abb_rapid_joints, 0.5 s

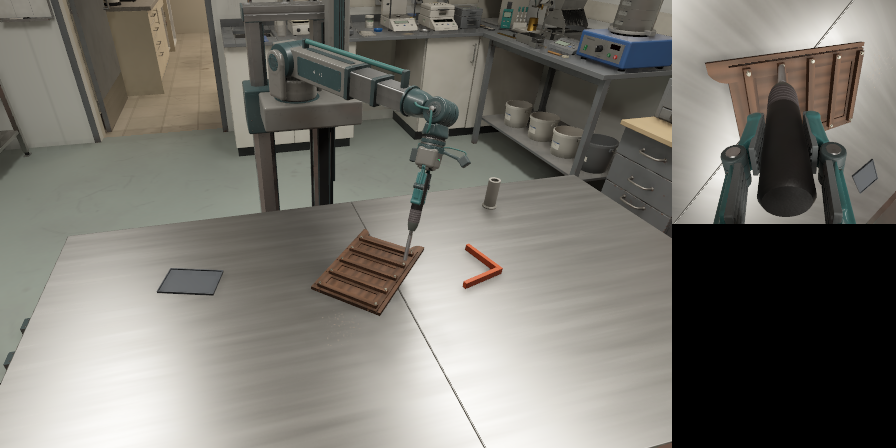R joints -27 88 83 83 -24 -80 -17, 679 217 189, 31 -29 -90, 66 -62 43, 31. Torso joints 689. Base. Camera 1616 -243 773, -81 20 -55, 24 97 0
MoveAbsJ [-27.1,87.7,83.3,83.3,-24.3,-79.7,-16.8], vmax, fine, tool0;
g_MoveTo 31.1;
Set_torso [689.3];
Set_base [0.0,0.0,0.0];

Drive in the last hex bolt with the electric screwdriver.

MoveAbsJ [-19.4,92.0,105.5,105.5,-6.7,-89.3,-27.3], vmax, fine, tool0;
g_MoveTo 0.0;
